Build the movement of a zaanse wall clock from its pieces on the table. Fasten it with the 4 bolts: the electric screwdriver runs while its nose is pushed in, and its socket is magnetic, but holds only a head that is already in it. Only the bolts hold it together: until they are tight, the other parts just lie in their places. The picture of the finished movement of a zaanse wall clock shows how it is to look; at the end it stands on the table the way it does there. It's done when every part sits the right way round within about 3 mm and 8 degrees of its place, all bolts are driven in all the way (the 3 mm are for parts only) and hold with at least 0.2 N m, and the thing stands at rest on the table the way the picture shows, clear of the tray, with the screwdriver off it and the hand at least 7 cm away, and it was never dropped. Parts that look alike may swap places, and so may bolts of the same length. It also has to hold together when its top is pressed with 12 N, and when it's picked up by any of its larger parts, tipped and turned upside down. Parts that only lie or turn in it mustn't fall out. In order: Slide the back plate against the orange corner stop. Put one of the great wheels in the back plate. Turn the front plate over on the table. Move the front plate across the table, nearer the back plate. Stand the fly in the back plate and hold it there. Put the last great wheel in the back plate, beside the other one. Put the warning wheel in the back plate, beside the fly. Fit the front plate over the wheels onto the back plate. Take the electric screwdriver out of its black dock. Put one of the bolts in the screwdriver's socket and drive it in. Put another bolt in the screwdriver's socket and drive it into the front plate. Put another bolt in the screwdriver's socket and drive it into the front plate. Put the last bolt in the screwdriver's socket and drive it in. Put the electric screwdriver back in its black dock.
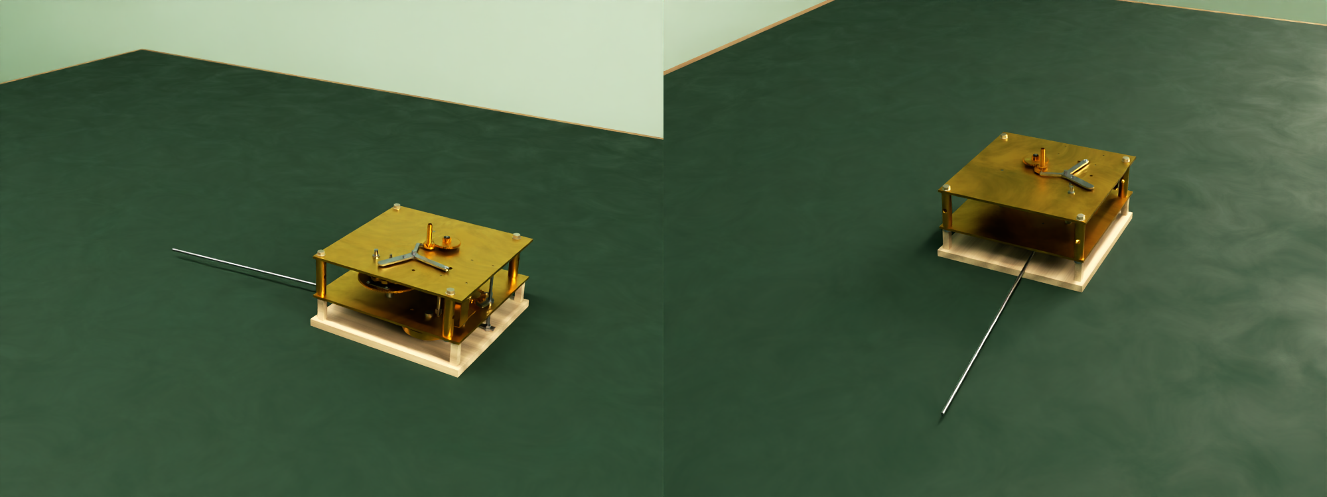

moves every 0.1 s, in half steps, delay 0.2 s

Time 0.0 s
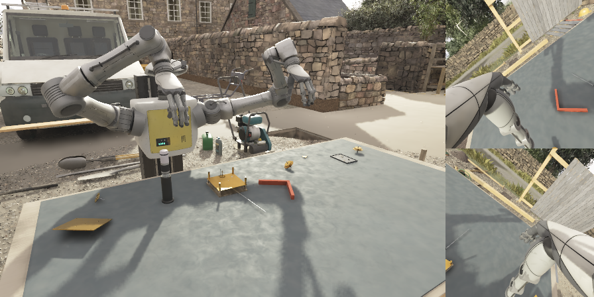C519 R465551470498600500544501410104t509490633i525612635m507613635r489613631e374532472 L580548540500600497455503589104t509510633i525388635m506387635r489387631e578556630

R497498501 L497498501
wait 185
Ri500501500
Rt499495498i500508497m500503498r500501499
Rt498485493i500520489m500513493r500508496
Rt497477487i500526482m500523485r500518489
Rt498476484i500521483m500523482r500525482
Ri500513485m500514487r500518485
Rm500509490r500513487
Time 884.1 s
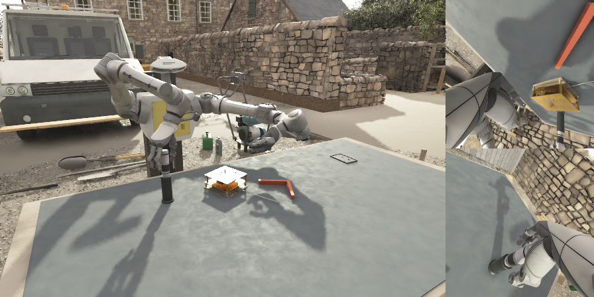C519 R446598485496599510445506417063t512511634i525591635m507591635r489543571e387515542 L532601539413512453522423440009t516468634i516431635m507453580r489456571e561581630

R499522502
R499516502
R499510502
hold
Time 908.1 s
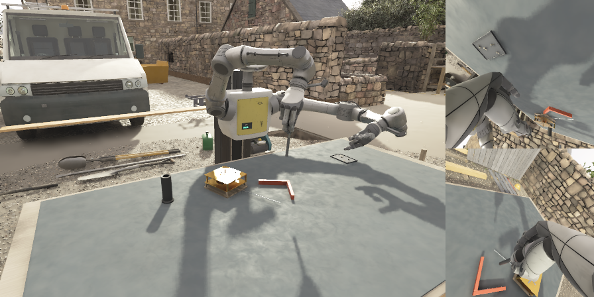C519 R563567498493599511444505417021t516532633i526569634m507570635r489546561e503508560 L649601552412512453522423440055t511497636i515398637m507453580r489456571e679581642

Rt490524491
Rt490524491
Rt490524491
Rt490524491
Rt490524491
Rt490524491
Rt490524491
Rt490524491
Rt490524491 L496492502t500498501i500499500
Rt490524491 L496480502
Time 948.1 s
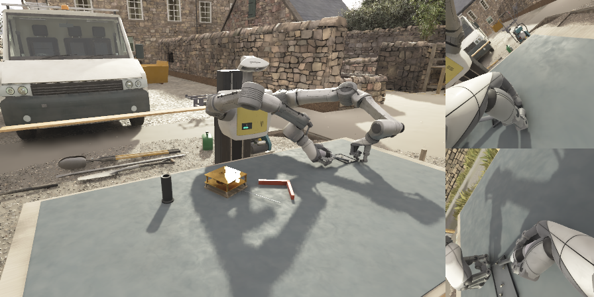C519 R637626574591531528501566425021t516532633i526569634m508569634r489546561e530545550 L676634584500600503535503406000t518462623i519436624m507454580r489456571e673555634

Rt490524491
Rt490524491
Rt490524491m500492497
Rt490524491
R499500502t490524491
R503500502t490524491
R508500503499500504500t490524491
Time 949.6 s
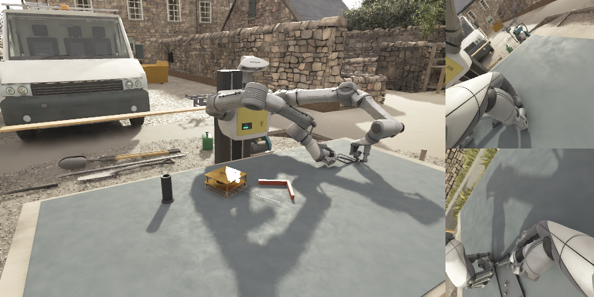C519 R642626576590532528500566425021t515531633i526568634m508569634r489546561e534545552 L676634584500600503535503406000t518462623i519436624m507454580r489456571e673555634

R510502507t490525491
R509502504t490525491e518492512
R507502500t490525491
R506504499t490525491
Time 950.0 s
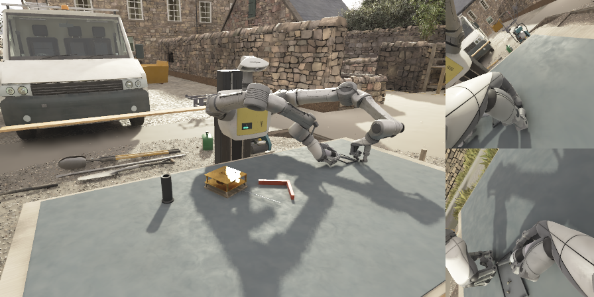C519 R645627577591532528500566425021t515531633i526568634m508569634r489546561e537546553 L676634584500600503535503406000t518462623i519436624m507454580r489456571e673555634

R503504499t490525491
R503504499t490525491
R504504501t491525491m500494498
Rt491525491
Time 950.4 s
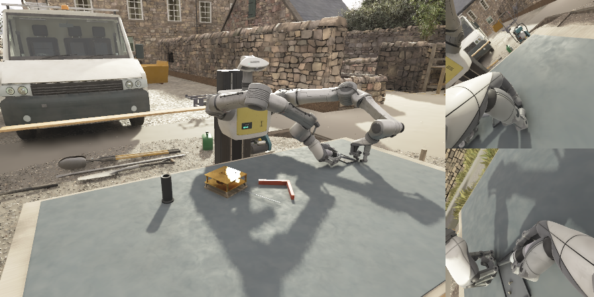C519 R646627576590532529501567425021t515531633i526568634m508568634r489546560e538546553 L676634584500600503535503406000t518462623i519436624m507454580r489456571e673555634

R503504502t491525491
R505502503t491525491
R505502503t491526491
R505504503t491526491
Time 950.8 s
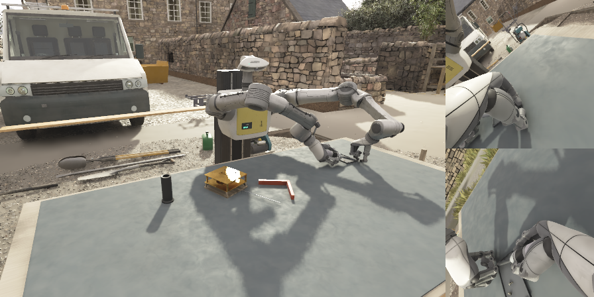C519 R647627576590532529500566425021t515531633i526568634m508568634r489546560e538546554 L676634584500600503535503406000t518462623i519436624m507454580r489456571e673555634

R505504503t491526491
R505504503t491526490
R506502502t491526490
R506502502t491526490m499495498
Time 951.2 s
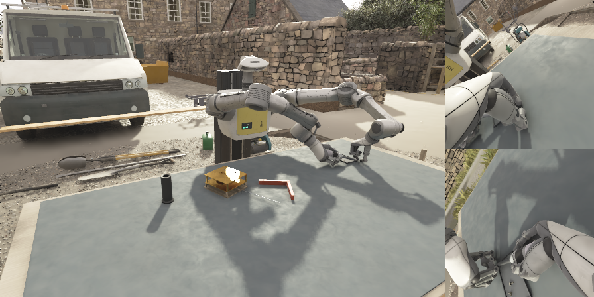C519 R647627576590532529500566425021t515530633i526568634m508568634r489546560e539546554 L676634584500600503535503406000t518462623i519436624m507454580r489456571e673555634

R505502503t491526490
Rt491526491
Rt491526491
Rt491526491
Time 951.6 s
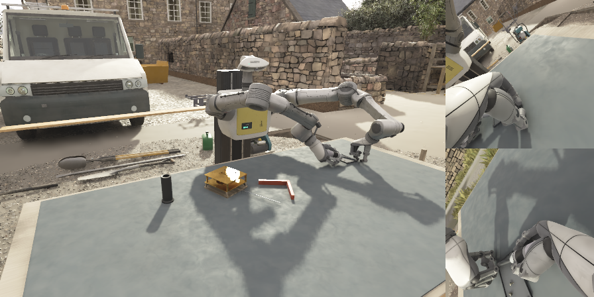C519 R647627576590532529500566425021t515530633i526568634m507568634r489546560e539546554 L676634584500600503535503406000t518462623i519436624m507454580r489456571e673555634

Rt491526491
Rt491526491
Rt491526491
Rt491526491m500496499
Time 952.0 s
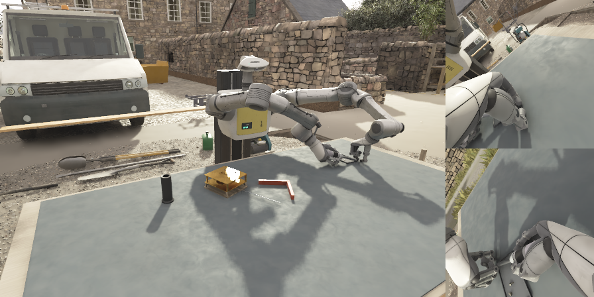C519 R647627576590532529500566425021t515530633i526568634m507567634r489546560e539546554 L676634584500600503535503406000t518462623i519436624m507454580r489456571e673555634

Rt491526491
Rt491526491
R501500503t491527490
R496498502t491526490
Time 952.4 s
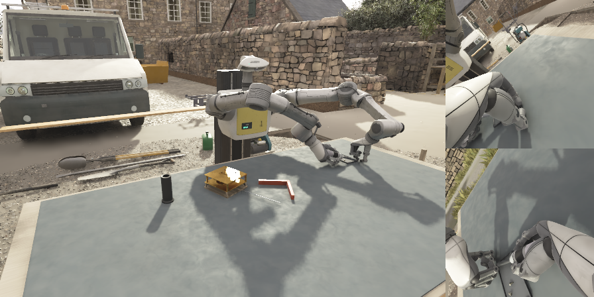C519 R647627576590533529500566425021t515530633i526568634m508567634r489546560e540546554 L676634584500600503535503406000t518462623i519436624m507454580r489456571e673555634

R490496501t491526490
R484494499t491527490
R476490496t491526490
R467484495t491526490i498491497e479480496
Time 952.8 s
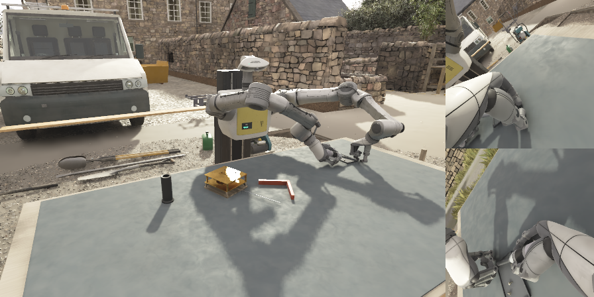C519 R646627576590533529500566425021t515530633i526569634m508567634r489546561e539546554 L676634584500600503535503406000t518462623i519436624m507454580r489456571e673555634

R462480496t491525491 L496496502
R461478498t491525491
R457478500t491525491
R464482500t490525491
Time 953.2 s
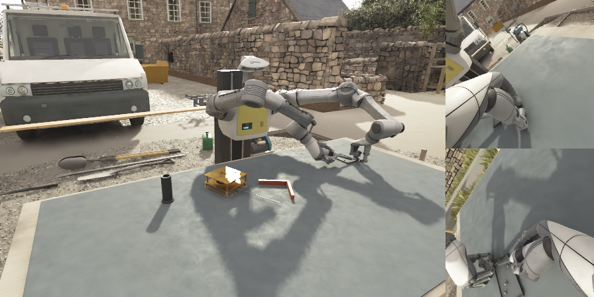C519 R640624575590533528499566425021t515531633i526569634m508568634r489546561e534542552 L676634584500600503535503406000t518462623i519436624m507454580r489456571e673555635

R476488501t490525491
R489494502t490525491
R494496501t490525491
Rt490525491e503496502
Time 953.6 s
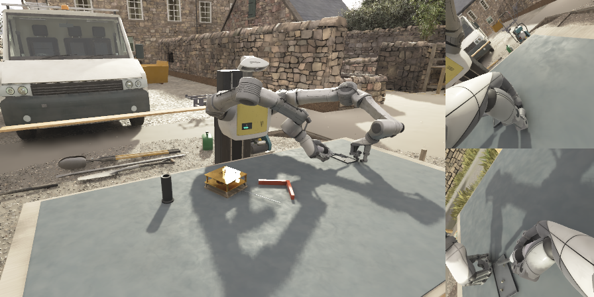C519 R633621575590534528499566425021t515531633i526569634m508568634r489546561e528540550 L676634584500600503535503406000t518462623i519436624m507454580r489456571e673555635

Rt490525491
Rt490525491
Rt490525491
Rt490525491
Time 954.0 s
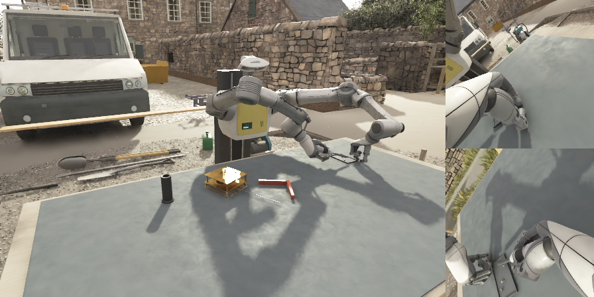C519 R633621575590534528499566425021t515531633i526570634m508568634r489546561e528539551 L676634584500600503535503406000t518462623i519436624m507454580r489456571e673555634

Rt490525491
Rt490525491
Rt490525491
Rt490525491
Rt490525491
Rt490525491
Rt490525491
Rt490525491
Rt490525491
Rt490525491
Rt490525491
Rt490525491
Rt490525490
Rt490525490
Rt490525491
Rt490525491
Rt490525491
Rt490525490
Rt490525490
Rt490525490
Rt490525491
Rt490524491
Rt490524491
Rt490525491
Rt490525491
Rt490525491
Rt490525491
Rt490525490
Rt490525490
Rt490525491
Rt490525491
Rt490524491
Rt490525491
Rt490525491
Rt490525491
Rt490525491
Rt490525491
Rt490525491
R497496501t490525491
R497486501t490525490
R496474502t490525490
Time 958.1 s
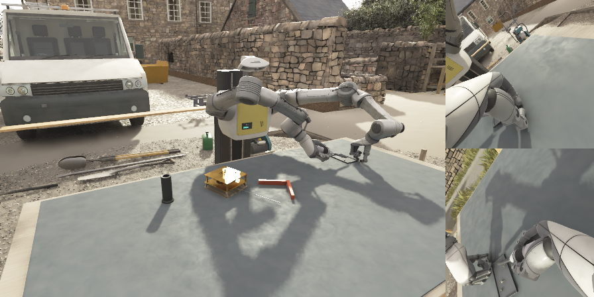C519 R633621575590534528499566425021t515532633i526570634m508568634r489546561e528539551 L676634584500600503535503406000t518462623i519436624m507454580r489456571e673555634

R490456501499498502500t490525491
R481442497499498504500t490524491e477442516
R457442488497496512500t490524491
R432452479494492520500t490525491
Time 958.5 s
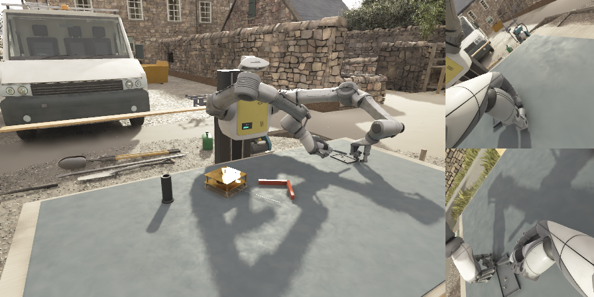C519 R632615575589535529499566425021t516532633i526570634m508568634r489546561e526535551 L676634584500600503535503406000t518462623i519436624m507454580r489456571e673555634

R415460472493490524500t490525491e429418527
R411462472495490526500t490524491
R411460472495490526500t490524491
R412460473492488526500t490524491
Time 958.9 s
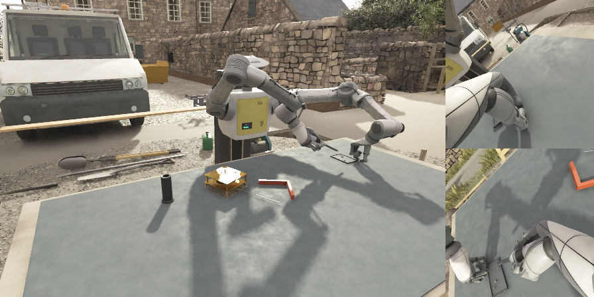C519 R618606570582548531493562422021t516532633i526570634m508568634r489546561e514518556 L676634584500600503535503406000t518462623i519436624m507454580r489456571e673555634

R414462471492488526500t490525491e415478505
R414464471494488527500t490525491
R414468471494490527500t490524491
R411472472492490526500t490524491
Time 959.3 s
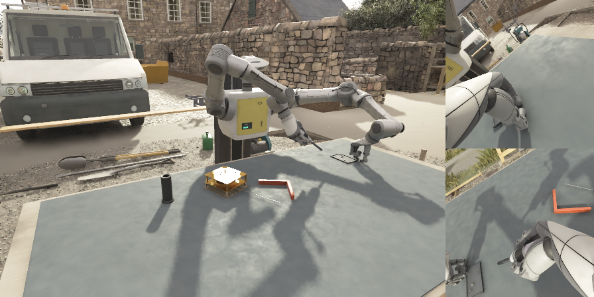C519 R599599563569564534488556418021t516532633i526570634m508568634r489546561e496508560 L676634584500600503535503406000t518462623i519436624m507454580r489456571e673555634

R410474473491488525500t490524491e424502509
R410474473491488525500t490524491
R408474472489490527500t490524491
R408474472489490527500t490524491
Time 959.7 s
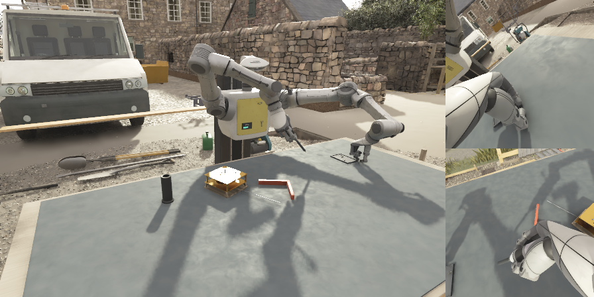C519 R580594557554577534485548414021t516532633i526570634m508568634r489546561e478507561 L676634584500600503535503406000t518462623i519436624m507454580r489456571e673555634

R411476472489490527500t490524491e444498518
R412476473489490527500t490524491
R412478473487490527500t490524491
R408480472487488527500t490524491
